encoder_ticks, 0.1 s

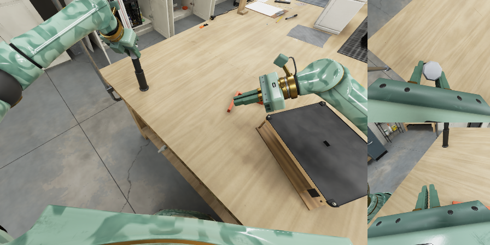R joints 57 52 -48 104 -93 73 -73, 506 -143 919, 8 81 -57, 100 -8 1, 6. L joints 87 38 -66 76 89 -87 48, 700 258 945, 49 -10 -87, -20 -98 0, 28. Torso joints 254. Base. Camera 173 7 1275, 54 5 -84, 9 -100 0
2696,2643,1507,3233,988,2878,1217,6,3034,2485,1297,2915,3066,1057,2595,28,254,0,0,2048

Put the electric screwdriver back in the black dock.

2695,2643,1508,3233,988,2877,1217,8,3030,2485,1297,2916,3062,1061,2595,0,254,0,0,2048
